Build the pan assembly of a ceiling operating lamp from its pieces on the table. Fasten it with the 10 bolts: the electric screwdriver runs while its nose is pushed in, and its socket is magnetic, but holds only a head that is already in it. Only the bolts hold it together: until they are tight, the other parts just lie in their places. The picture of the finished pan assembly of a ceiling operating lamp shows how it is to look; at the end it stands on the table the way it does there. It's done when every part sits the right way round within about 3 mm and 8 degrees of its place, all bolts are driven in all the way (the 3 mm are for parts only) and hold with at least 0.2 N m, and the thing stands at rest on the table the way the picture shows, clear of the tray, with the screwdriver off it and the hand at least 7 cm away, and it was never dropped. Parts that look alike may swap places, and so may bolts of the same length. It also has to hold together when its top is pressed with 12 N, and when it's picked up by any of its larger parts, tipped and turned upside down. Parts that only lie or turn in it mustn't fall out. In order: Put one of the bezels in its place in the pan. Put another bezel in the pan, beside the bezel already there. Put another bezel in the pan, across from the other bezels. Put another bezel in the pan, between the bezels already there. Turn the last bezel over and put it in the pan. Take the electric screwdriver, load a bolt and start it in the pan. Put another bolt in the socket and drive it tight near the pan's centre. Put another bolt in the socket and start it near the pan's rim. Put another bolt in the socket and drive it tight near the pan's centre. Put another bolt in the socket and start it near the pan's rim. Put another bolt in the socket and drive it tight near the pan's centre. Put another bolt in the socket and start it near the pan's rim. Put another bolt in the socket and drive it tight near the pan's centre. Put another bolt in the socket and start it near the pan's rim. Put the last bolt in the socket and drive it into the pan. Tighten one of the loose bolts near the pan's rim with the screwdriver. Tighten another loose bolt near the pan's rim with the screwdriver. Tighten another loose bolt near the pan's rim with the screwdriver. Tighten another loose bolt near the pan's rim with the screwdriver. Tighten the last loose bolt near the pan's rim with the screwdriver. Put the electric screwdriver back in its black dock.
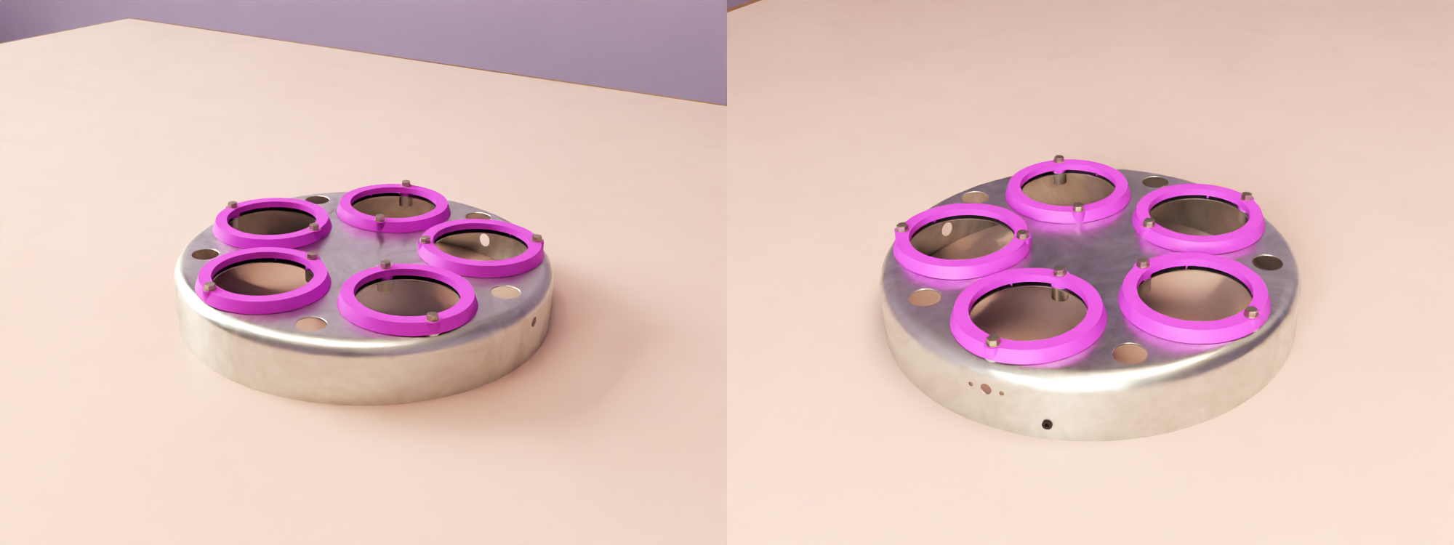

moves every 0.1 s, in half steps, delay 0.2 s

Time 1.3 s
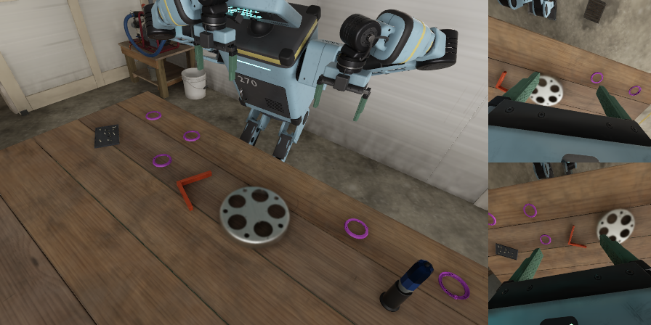C541 R481584446500600500583500444110e431562495 L570598420500600500583500444110e640560448

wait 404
L499502496498500501500
L497504487497500503500
L495506480494500507500
L493506473492502508500e506510500
L492508467489502510500
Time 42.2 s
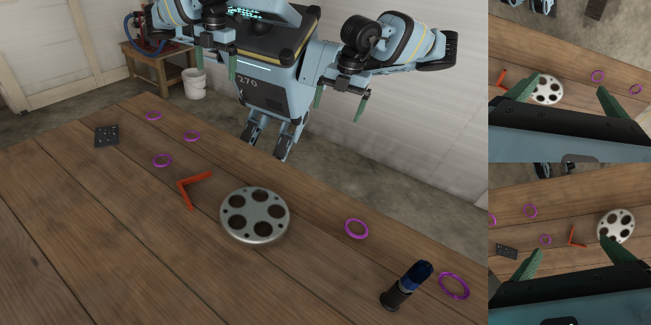C541 R481584446500600500583500444110e431562495 L569599419498600498583501444110e640561447

L490510458486502513500e506516500
L490512450484502514500
L490510444480504513500e509524498
L488510437478504515500e509524496
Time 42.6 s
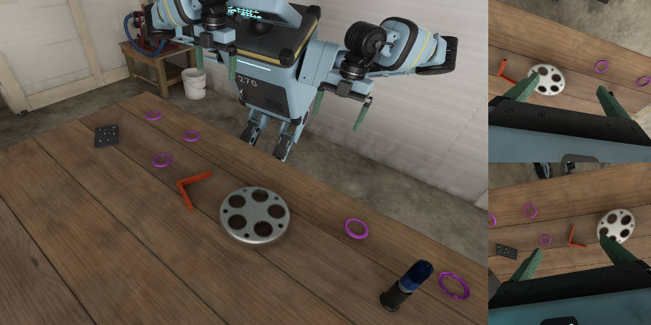C541 R481584446500600500583500444110e431562495 L567601411489599489582503443110e641564447

L487510430475506516500e510528494
L487510424471508515500e508534494
L486510420467508514500e506540491
L484506417465510516500e507542489
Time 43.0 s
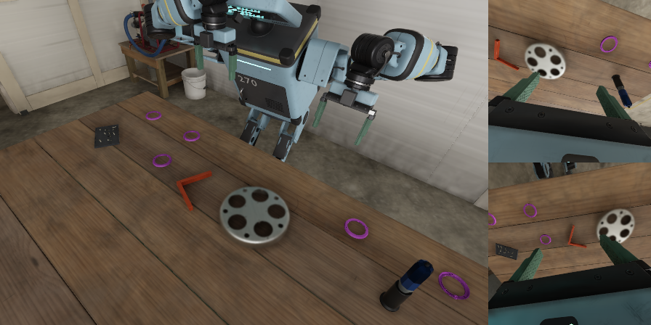C541 R481584446500600499583500444110e431562495 L565603396478594474579502439110e643570446

L483504415463512513500
L481504414460514510500
L477504413456516509500e500546485
L474498417453518506500e496546484
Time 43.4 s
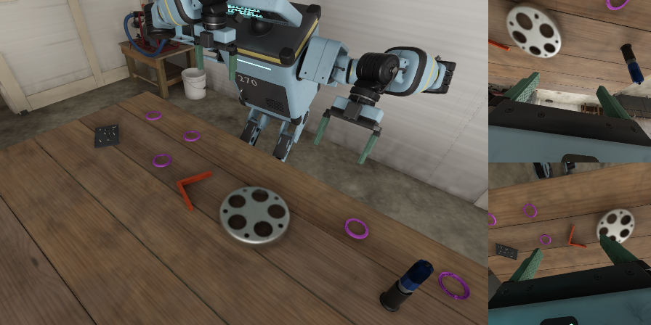C541 R481584446500600500583500444110e431562495 L561604378466581453574493434110e644578443

L469496422450520503500
L463496428448522501500
L455490435445524498500
L446492447442528493500e480550474
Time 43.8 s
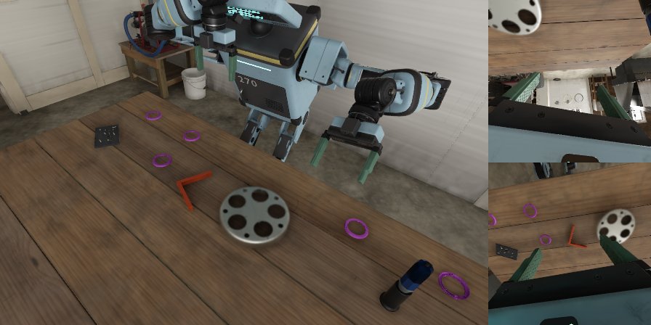C541 R481584446500600500583500444110e431562495 L556604361455560434565471430110e643588440

L436490459440530491500e477540476
L424486474437532488500e474536473
L414492490436536485500
L405490506434538485500e466536471
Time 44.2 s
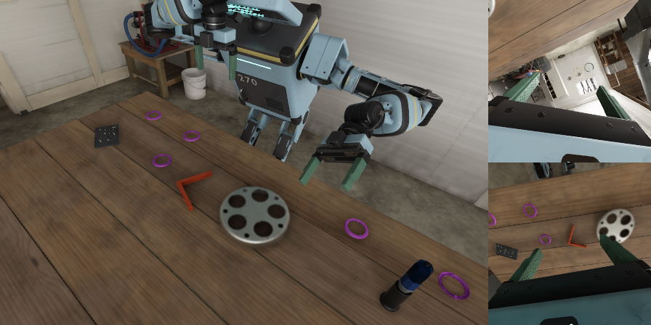C541 R481584446500600499583500444110e431561495 L543602350442532425548439437110e639598434

L399490523432540482500
L397486537432542482500e460524471
L400488550434542485500
L410484559433542487500
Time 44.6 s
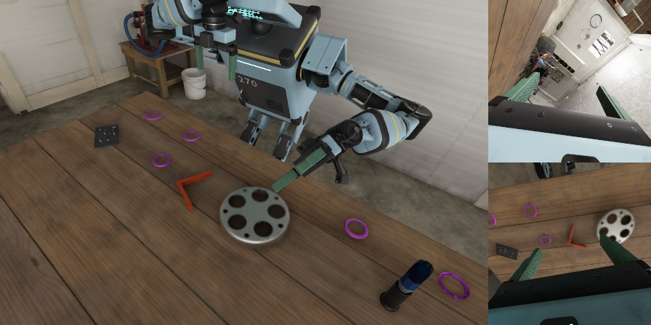C541 R481584446500600500583500444110e431562495 L522600353424505436523409465110e631607428

L419490566436544485500
L430492569438546484500e469492475
L440504571441546480500
L445526577439550474500
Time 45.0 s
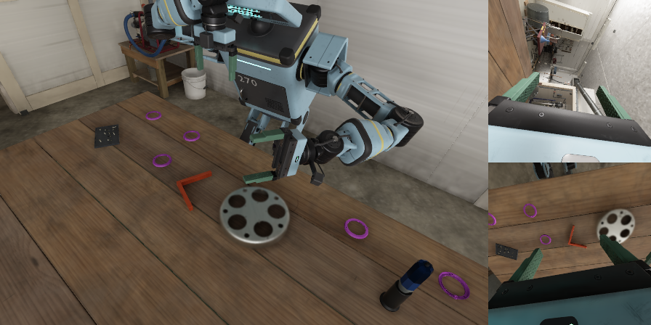C541 R481584446500600500583500444110e431562495 L503597366407490465508401509110e623609422

L459538570444546471500
L471556563448544468500
L484566554452542463500e472486482
L496576540455540459500
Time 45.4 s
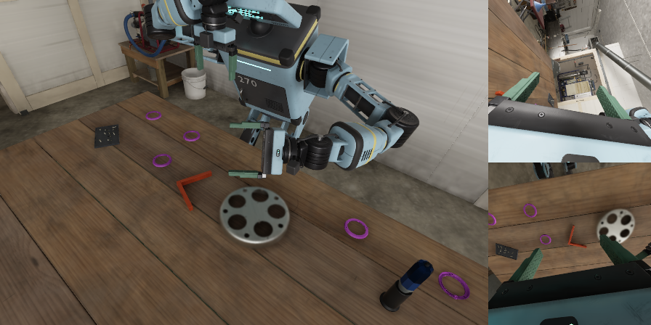C541 R481584446500600500583500444110e431562495 L493604381400502501499413548110e617607418

L509582529458538456500
L520584518460534454500
L532582504463532451500
L541576492466528450500
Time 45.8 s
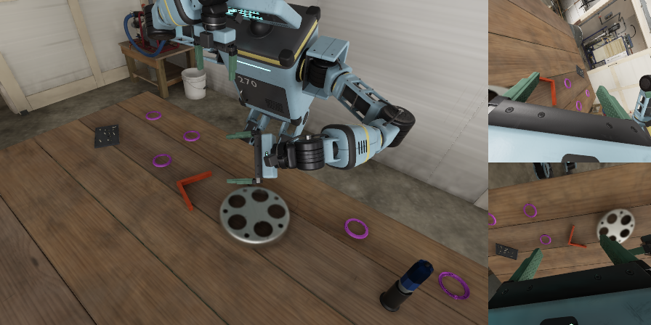C541 R481584446500600500583500444110e431562495 L493621389410536524494435576110e611604414

L548568482468524450500
L555558473471520453500
L560548468473516454500
L562538462475514454500
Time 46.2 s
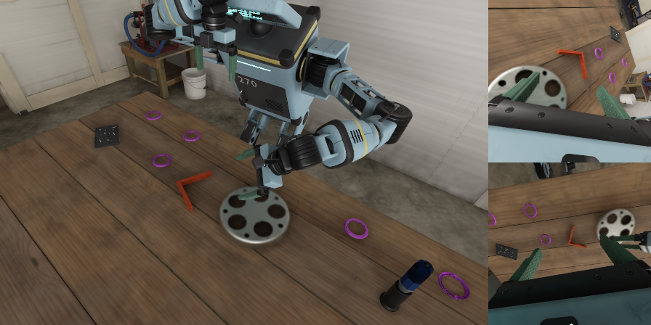C541 R481584446500600500583500444110e431562495 L503637387435572526491459591110e605599411

L562528460476510457500e481472495
L560520462480508460500
L557512463483506462500
L554510467484504465500
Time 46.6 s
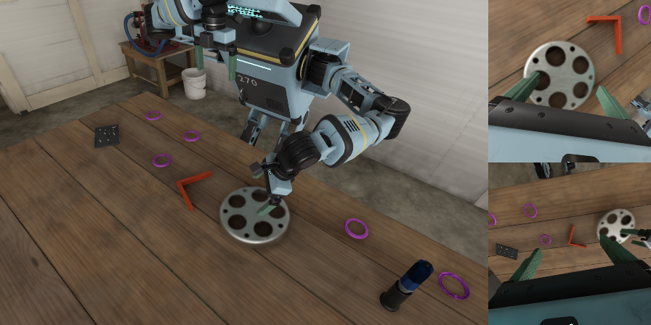C541 R481583446500600499583500444110e431562495 L516644378464592515490480597110e602594410

L548498467485502471500
L542496472488500474500
L535494478491500479500
L525494482492500483500
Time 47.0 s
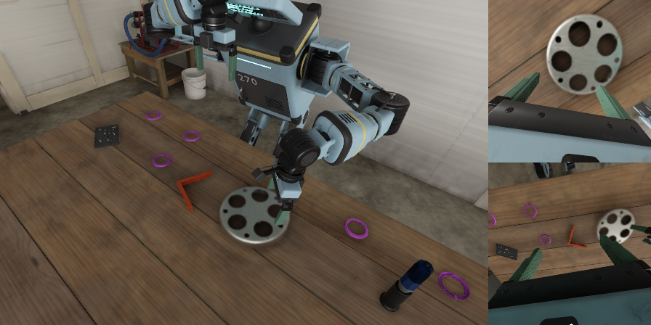C541 R481584446500600500583500444110e430561495 L528645371488599505489493599110e599591410

L520496487495500488500
L512496493496500491500
hold
L500500500
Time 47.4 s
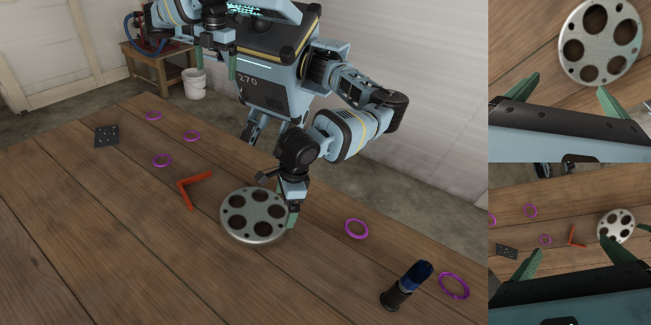C541 R481584446500600500583500444110e430561495 L533644368499600501489499599110e598589409

hold
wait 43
R497506503500504500500
R494514509500508500500e487498511
R488526515500516500500e473488524
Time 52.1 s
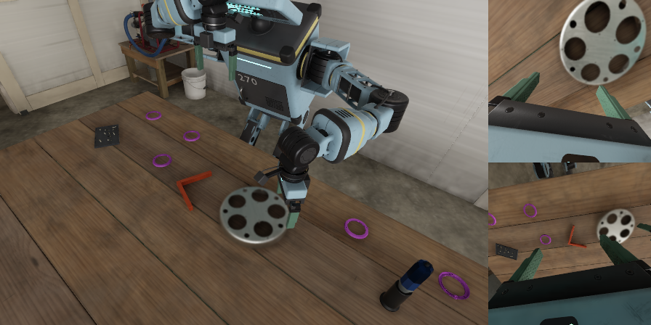C541 R481584446500600500583500444110e430561495 L533644368500600500489500599110e598588409

R481538524500526500500e464482536
R477554533500536500500e453486544
R471572540500542500480e448494548
R466578545501548498500
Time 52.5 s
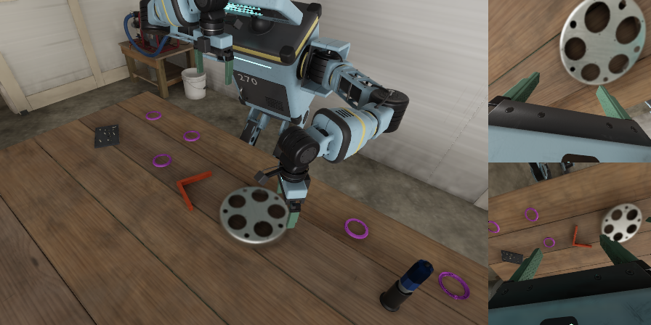C541 R479589449500600499575500434110e425559500 L533644367500600500489500599110e598588409

R462584550501552498500e445520546
R463584548500552500500
R465582547500552500500
R465584549501552498500
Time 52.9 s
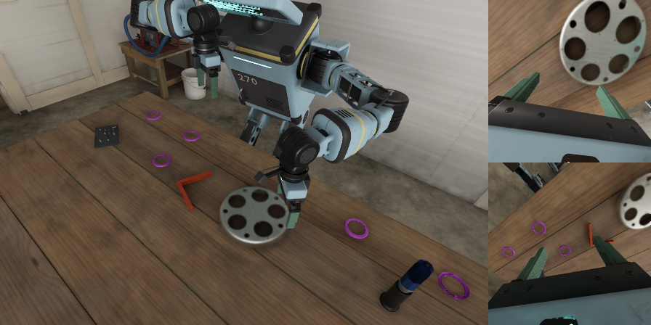C541 R471606459500600499548499412090e413561510 L533644368500600500489500599110e598588409

R465582549500552500500
R464582551500554500500e464528544
R464584551500554500500
R464584551500552500500
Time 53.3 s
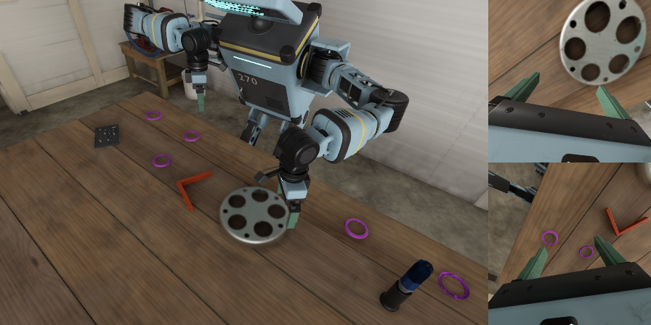C541 R464624469500600499511499401090e404568519 L533644368500600500489500599110e598588409

R464582551502552501500
R465582549501552498500e473540547
R465582547500550500500
R470578542500542500500
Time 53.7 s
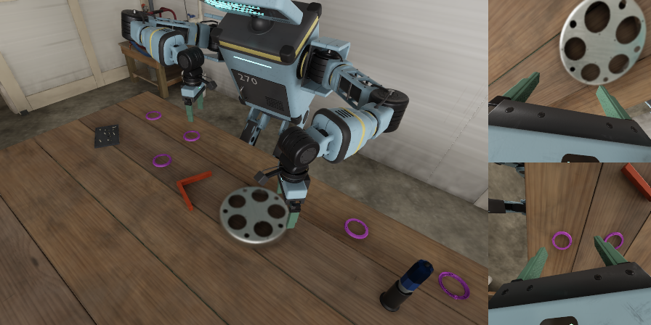C541 R456643481500600500471500404090e396576529 L533644368500600500489500599110e598588409

R476572535500534500500
R483564525500526500500
R490556514500518500500e496528507
R494544507
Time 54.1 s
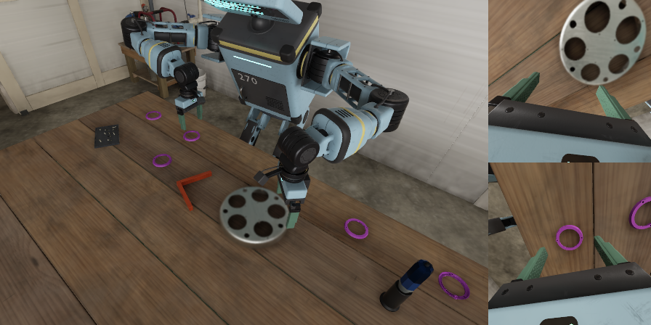C541 R450660490501600499441500419090e392586538 L533644368500600500489500599110e598588409

R497532503500502500500
R498522501
R500518500
R501508498
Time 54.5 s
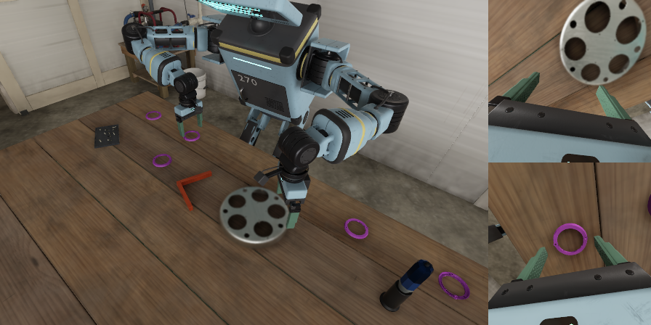C541 R448670492501600499435500424090e391591539 L533644367500600500489500599110e598589409

hold
hold
R500500500
hold
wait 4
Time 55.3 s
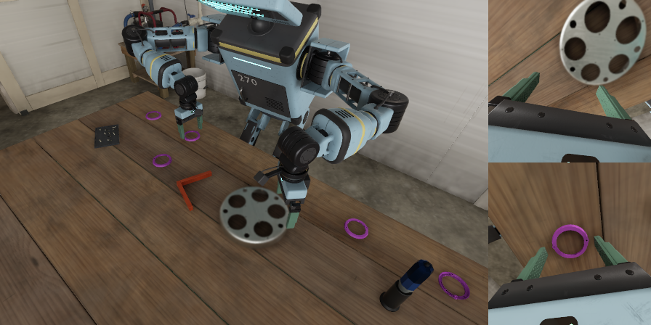C541 R448672492501600499435500424090e391592539 L533644368500600500489500599110e598589409

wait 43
R498504499
R498510499501502502500
R498514499
R500514500500500500500
R500512500
R500508500
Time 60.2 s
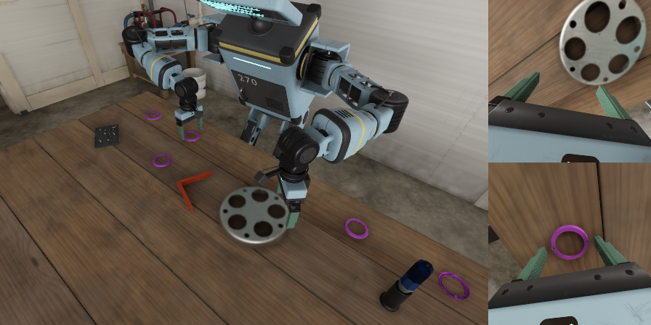C541 R448674492500600500434500425090e391593538 L533644368500600500489500599110e598589409

R500506500
R500504500
hold
R500500500500500500475
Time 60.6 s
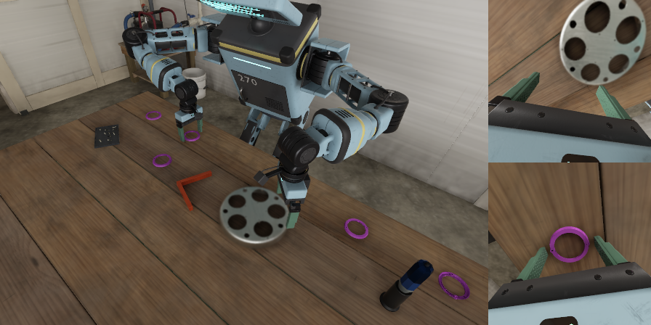C541 R448676492500600500435500424090e391595538 L533644368500600500489500599110e598589409

hold
hold
hold
hold
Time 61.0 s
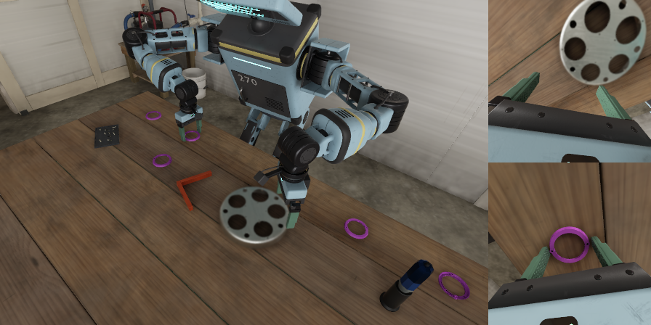C541 R448676492500600500435500424074e391595538 L533644368500600500489500599110e598589409

R500496500 L500492500
R500490500 L500484500
R500482500 L500468500
R500474500 L500454500
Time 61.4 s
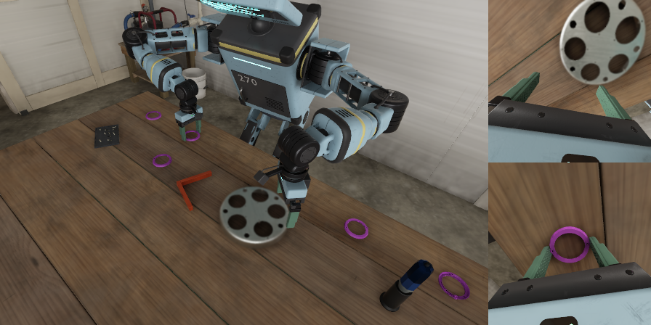C541 R448676492500600500435500424074e391595538 L533643367500600500489500599110e598589409

R500460500e498472506 L500436500
R500448500 L499422502
R500442500 L500414500
R500438500 L498416499e489460503
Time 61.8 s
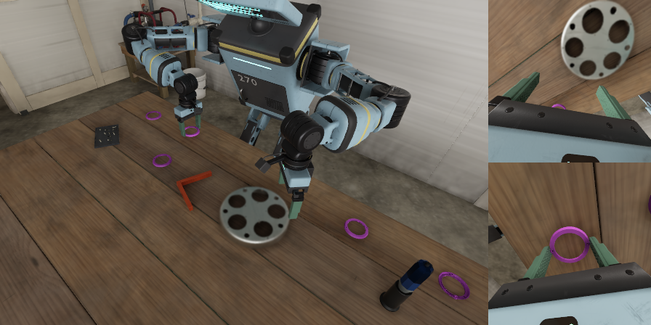C541 R448668492500600500435500424074e391591539 L533632368500600500489500599110e597585410

R500444500 L498426499
R500452500 L501440498
R500468500 L502462499
R501474498 L500468500
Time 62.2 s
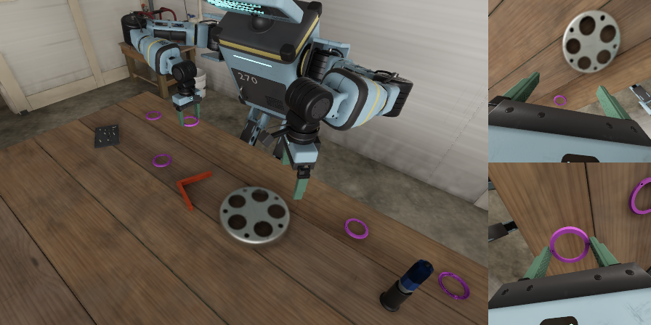C541 R448656492500600500435500424074e391583541 L533614368500600500489500599110e595577410

R500486500 L498484499
hold
L500500500
hold
